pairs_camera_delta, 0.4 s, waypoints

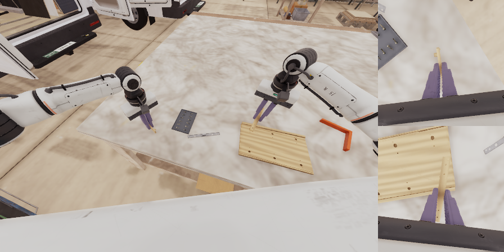R 320 -41 579, 0 56 83, -82 -48 32, 15. L -191 -2 611, 0 56 83, -73 57 -38, 6. Base. Camera 560, 0 -57 -82

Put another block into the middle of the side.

R: position x=+31 y=+78 z=-30 rotation rx=-0.7 ry=-10.2 rz=-15.0 grip=-15 | L: position x=+0 y=-7 z=-9 rotation rx=-0.1 ry=-0.1 rz=+0.0 grip=-6 | base forward=+0 left=+0 turn_left=+0.0
